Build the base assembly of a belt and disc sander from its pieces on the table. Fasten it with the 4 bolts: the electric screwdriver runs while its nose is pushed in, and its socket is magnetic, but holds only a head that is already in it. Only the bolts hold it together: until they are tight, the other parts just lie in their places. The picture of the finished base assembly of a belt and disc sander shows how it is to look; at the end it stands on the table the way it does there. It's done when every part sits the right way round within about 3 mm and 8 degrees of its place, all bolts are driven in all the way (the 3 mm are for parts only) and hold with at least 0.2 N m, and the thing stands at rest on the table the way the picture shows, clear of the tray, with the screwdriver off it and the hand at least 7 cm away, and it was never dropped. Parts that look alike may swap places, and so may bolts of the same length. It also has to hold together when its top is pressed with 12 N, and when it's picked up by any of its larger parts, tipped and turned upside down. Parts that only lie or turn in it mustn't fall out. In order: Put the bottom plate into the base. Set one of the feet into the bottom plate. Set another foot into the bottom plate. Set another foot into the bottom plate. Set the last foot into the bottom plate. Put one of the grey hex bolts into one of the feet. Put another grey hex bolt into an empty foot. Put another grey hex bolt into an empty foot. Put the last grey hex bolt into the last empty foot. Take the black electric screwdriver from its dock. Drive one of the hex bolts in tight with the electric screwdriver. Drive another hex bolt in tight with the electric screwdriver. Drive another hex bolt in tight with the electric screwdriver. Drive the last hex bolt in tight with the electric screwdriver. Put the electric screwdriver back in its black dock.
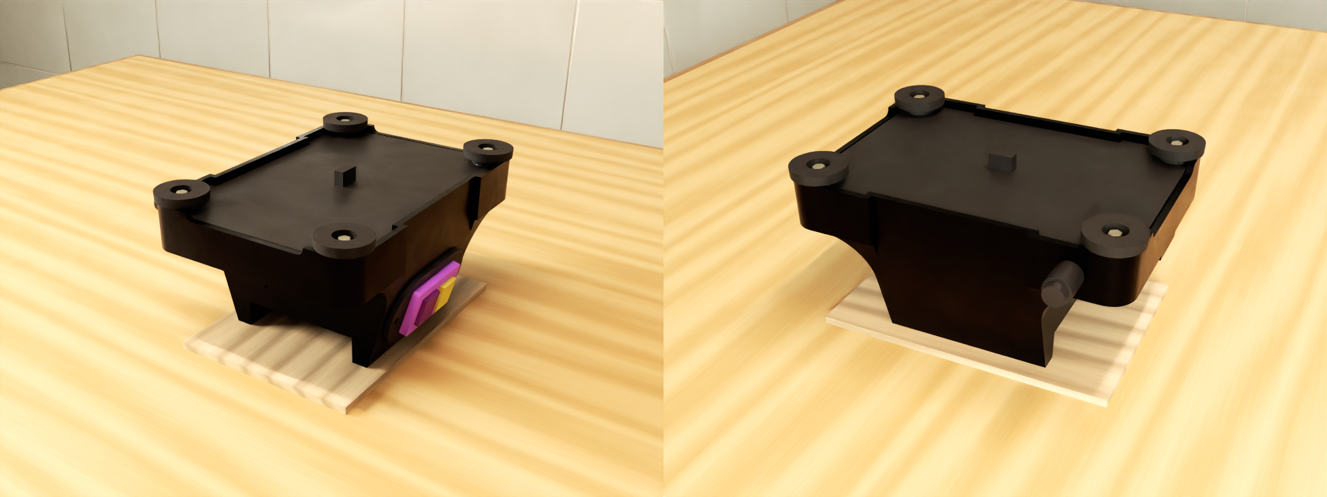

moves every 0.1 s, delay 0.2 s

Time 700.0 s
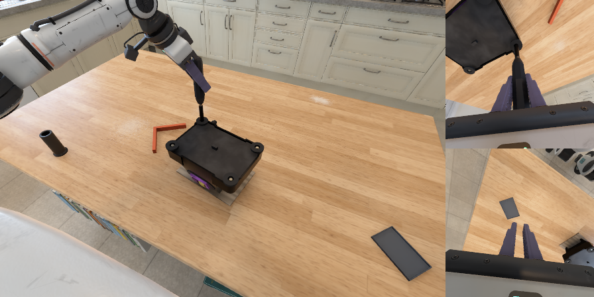C547 R600580280502597525400500506015e630545201 L484585393541587528443500582028e407543320 E525547

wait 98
L500501500
L500493500
L495484500
L486472499500499500500
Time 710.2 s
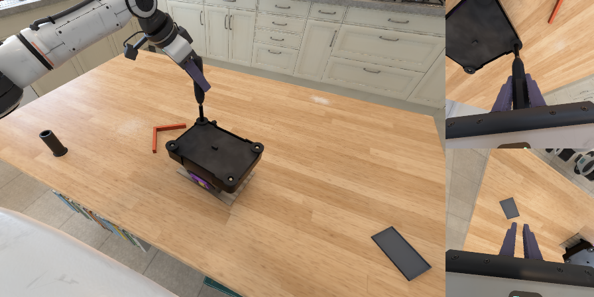C547 R600580280502597525400500506015e630545201 L484584393541587528444500583028e407542320 E525547

L471472498500497500500e484487492
L457481498500494500500
L447490499500491500500
L445494499500488500500
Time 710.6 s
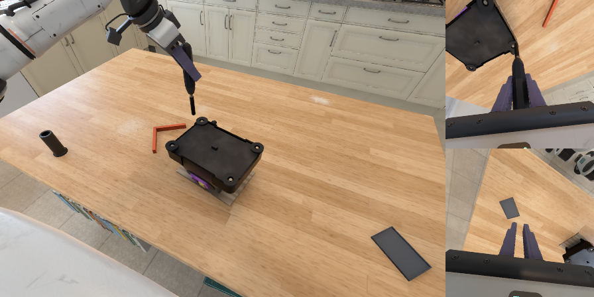C547 R600580280502597525400500506015e630545201 L472575393540587530440500580028e401539316 E525547

L445496499500487500500
L445497499500486500500
L444499499500486500500
L444501498499486501500
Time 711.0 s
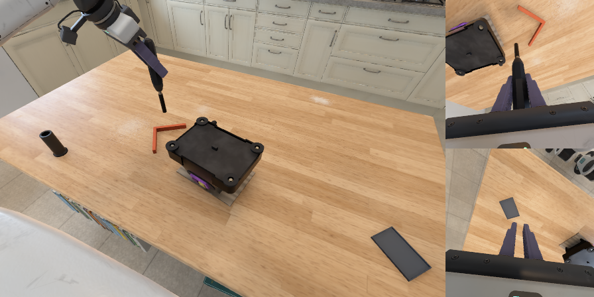C547 R600580280502597525400500506015e630545201 L448573392534586538425500566028e388538306 E525547

L444501499500486500500
L444501499500486500500
L443501498500486500500
L443501498500486501500
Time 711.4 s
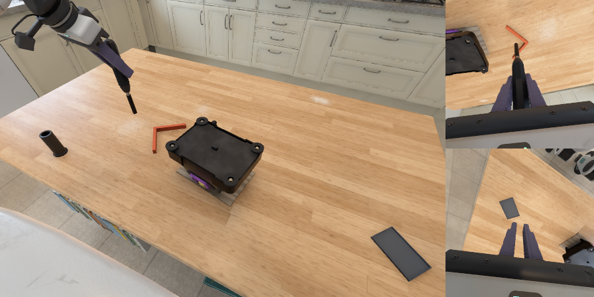C547 R600580280502597525400500506015e630545201 L424574391525586544413500549028e379536295 E525547

L444502498500486501500
L444503498500486500500
L443504497500486500500
L443504497500486500500
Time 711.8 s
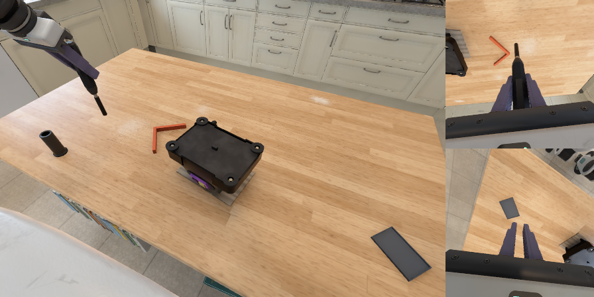C547 R600580280502597525400500506015e630545201 L399575390515586548405500530028e374534286 E525547

L444505497500486501500
L444506497500486501500
L444507497500487500500e498502496
L444508498500488500500
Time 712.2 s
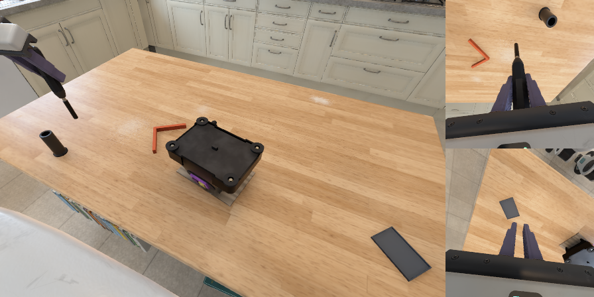C547 R600580280502597525400500506015e630545201 L374578389505586550400500509028e372533281 E525547

L448510498500489501500
L454513498500492501500
L465515498500496501500
L479515499
